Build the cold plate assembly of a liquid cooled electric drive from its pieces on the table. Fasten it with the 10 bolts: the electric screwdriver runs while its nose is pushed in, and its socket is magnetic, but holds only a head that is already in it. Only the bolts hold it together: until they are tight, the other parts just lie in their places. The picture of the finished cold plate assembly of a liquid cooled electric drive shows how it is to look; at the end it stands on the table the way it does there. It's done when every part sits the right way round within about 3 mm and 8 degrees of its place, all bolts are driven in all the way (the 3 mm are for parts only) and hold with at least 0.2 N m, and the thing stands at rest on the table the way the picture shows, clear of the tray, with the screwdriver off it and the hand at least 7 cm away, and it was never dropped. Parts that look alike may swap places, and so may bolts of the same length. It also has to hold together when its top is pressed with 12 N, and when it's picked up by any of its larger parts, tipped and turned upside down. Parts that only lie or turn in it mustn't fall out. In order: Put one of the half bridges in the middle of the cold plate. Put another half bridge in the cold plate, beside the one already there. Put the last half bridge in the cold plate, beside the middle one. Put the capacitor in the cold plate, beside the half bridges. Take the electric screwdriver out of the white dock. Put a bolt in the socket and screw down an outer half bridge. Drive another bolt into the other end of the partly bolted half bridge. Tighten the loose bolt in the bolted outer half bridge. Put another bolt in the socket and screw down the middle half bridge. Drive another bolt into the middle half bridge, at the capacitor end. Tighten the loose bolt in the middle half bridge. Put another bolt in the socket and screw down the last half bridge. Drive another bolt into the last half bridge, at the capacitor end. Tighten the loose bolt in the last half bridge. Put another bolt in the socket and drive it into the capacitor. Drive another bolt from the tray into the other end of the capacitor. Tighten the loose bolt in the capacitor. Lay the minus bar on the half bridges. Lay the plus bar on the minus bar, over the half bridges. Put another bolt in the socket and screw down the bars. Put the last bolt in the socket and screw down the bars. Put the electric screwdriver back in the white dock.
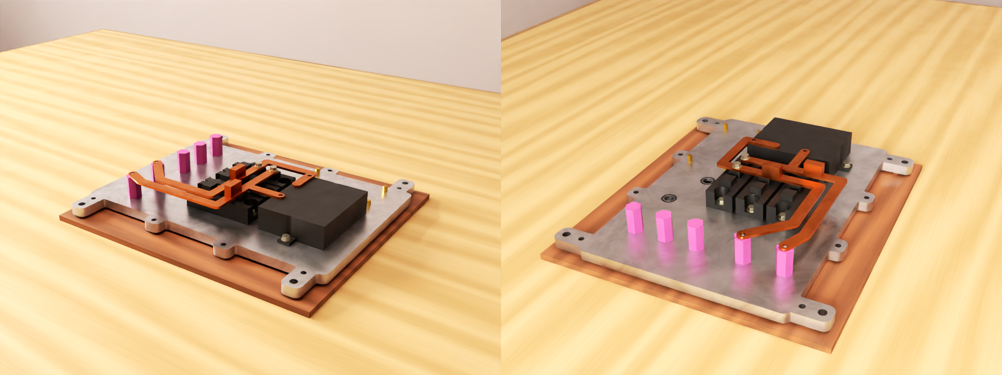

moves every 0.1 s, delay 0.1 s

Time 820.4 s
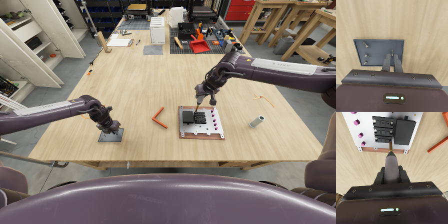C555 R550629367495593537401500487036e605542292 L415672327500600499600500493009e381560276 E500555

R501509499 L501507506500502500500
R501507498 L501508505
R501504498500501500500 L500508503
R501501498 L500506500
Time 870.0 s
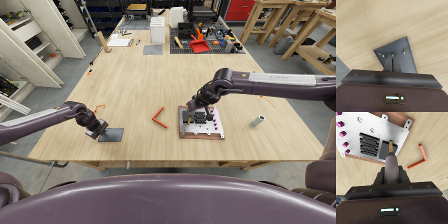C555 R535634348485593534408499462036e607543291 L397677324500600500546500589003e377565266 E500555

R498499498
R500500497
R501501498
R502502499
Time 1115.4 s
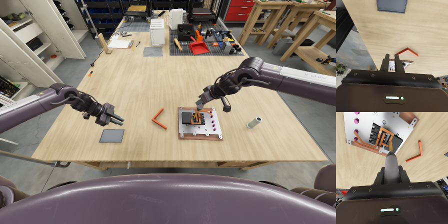C555 R548625352478592533414497449036e617544280 L432643329556583500500500600015e373558259 E500555

R505510500 L491497495
R502506499 L497498498
R501502498
hold
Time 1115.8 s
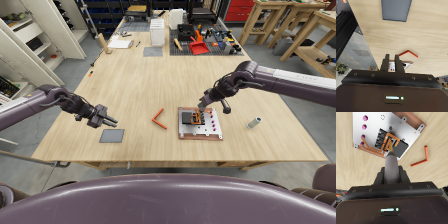C555 R550630352481593532413500450036e616545280 L427642327556583500500500600015e373557257 E500555

hold
hold
hold
hold
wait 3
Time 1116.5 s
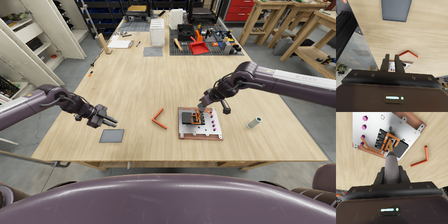C555 R550630352481593532413500450036e616545280 L427642327556583500500500600015e373557258 E500555

hold
hold
hold
hold
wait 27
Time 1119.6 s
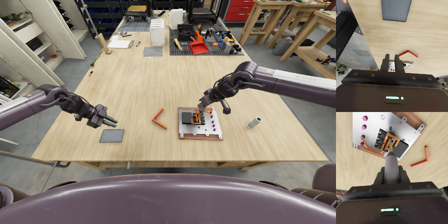C555 R550630352481593532413500450036e616545280 L427642327556583500500500600015e373557258 E500555

hold
hold
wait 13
R501500498
R501501498
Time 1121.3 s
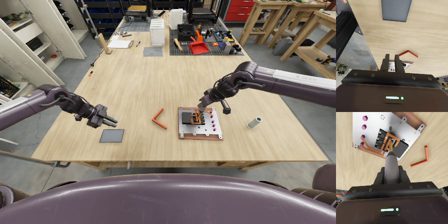C555 R550630352481593532413500450036e616545280 L427642327556583500500500600015e373557258 E500555

R501503498
R501505499
R501504499
R501502498
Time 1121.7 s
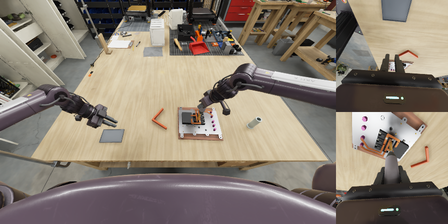C555 R551632352481593532413500450036e616546281 L427642327556583500500500600015e373557258 E500555

hold
R501500498
R501500499
hold
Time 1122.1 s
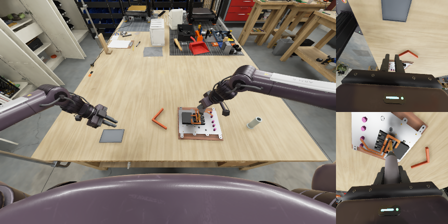C555 R551633352481593532413500450036e616546281 L427642327556583500500500600015e373557258 E500555

R500499500
R500499500
R500499500
R499498498
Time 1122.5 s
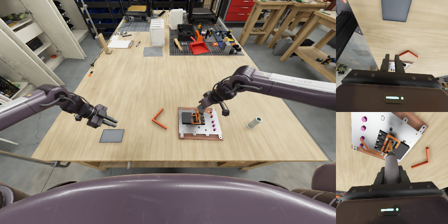C555 R551634352481593532413500450036e616546281 L427642327556583500500500600015e373557258 E500555

R499498497
R499498497
R500498497
R502498498
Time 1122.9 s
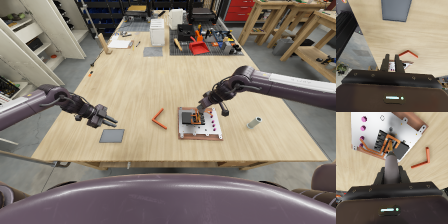C555 R550634352481593533413500450036e616546281 L427642327556583500500500600015e373557258 E500555

R503498499
R503499500
R502499500
R500498501
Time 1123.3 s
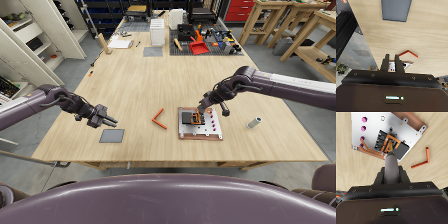C555 R551634352481593532413499450036e616546281 L427642327556583500500500600015e373557258 E500555

R499498501
R498499500
R499499498
R500500497e499498501
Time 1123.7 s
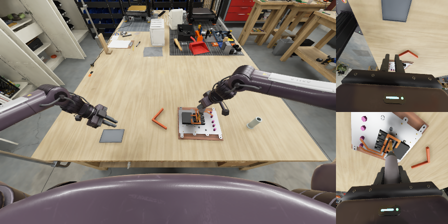C555 R550634353481593532413500450036e616546281 L427642327556583500500500600015e373557258 E500555

R501501497
R501501498
R502501499
R501502499
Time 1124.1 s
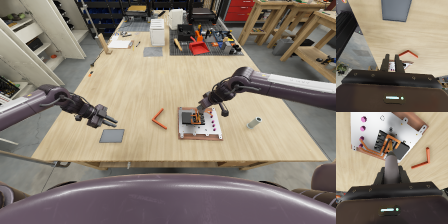C555 R551635352481593532413500450036e616546281 L427642327556583500500500600015e373557258 E500555

hold
hold
hold
hold
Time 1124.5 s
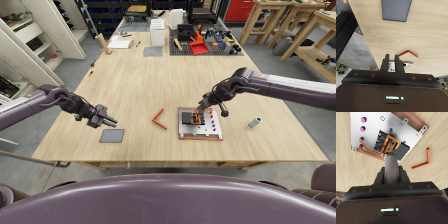C555 R551636352481593532413500450036e616547282 L427642327556583500500500600015e373557258 E500555

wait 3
R501500499
hold
R501501499
hold
R501502499
hold
R501502499
R501503499
hold
R501503499
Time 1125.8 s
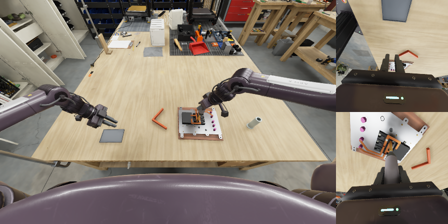C555 R551636353481593532413499450036e616547282 L427642327556583500500500600015e373557258 E500555

hold
R501503499
R501504499
hold
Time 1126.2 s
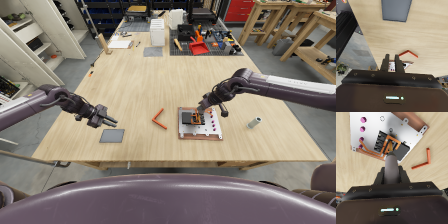C555 R551636353481593532413500450036e616547282 L427642327556583500500500600015e373557258 E500555

hold
R501503498
hold
R501504498
